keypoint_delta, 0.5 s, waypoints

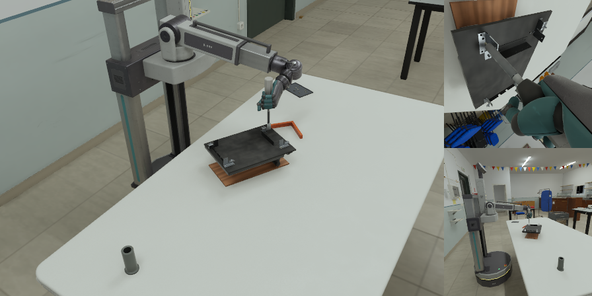R 97 878 1583, -98 18 -9, 16 42 -89, 0, tips 37 65 102, 19 32 74, 6 29 74, -8 26 69, -20 27 69. Base. Camera 1103, -3 57 82, 100 4 0

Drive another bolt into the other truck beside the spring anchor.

R500511500501503500501503500t498507496i501498490m500500499r499503482l503501484 B500500500
